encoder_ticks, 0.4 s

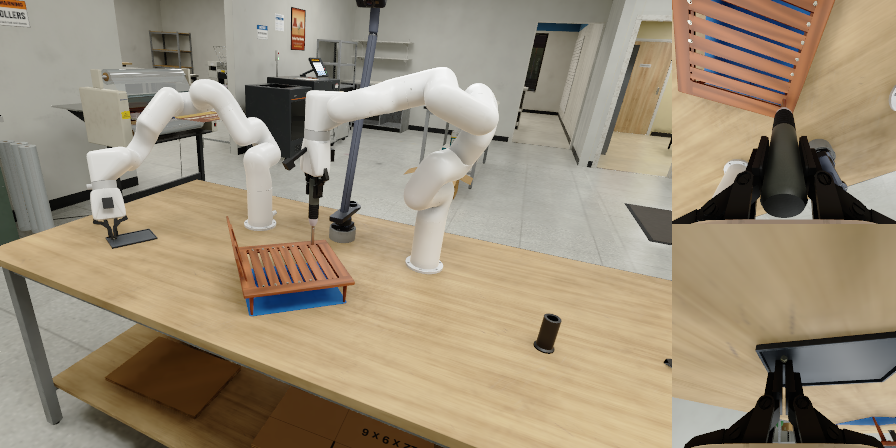R joints 97 -36 -144 113 1 44 72, 442 -678 32, 21 31 -93, -83 56 0, 3. L joints -66 29 135 129 -22 72 49, 252 2 265, 2 -1 -100, -50 -87 0, 31. Camera 1315 540 646, -85 -37 -38, -42 91 5
3156,1641,406,3330,2064,2544,2867,3,1295,2378,3582,3521,1794,2871,2610,31

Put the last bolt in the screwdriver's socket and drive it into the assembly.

3155,1642,407,3330,2064,2546,2867,0,1300,2378,3582,3501,1799,2890,2605,0
